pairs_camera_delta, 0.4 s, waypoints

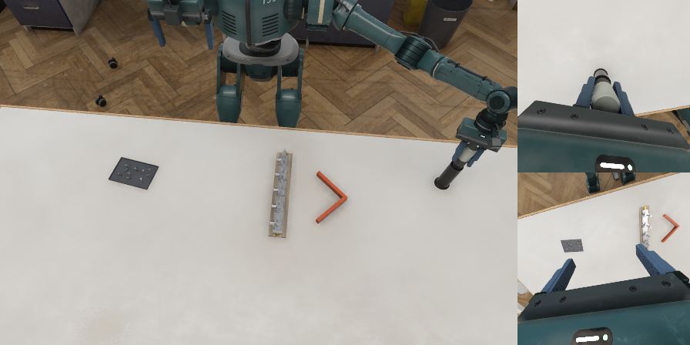R -175 -316 842, 3 51 86, 99 9 -9, 110. L 604 -39 1031, -9 69 71, -88 -40 27, 32. Base. Camera 1035, -3 -52 -86

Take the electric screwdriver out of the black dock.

R: position x=+0 y=+0 z=+0 | L: position x=-2 y=-29 z=-49 rotation rx=-0.1 ry=+0.1 rz=+0.0 grip=-32
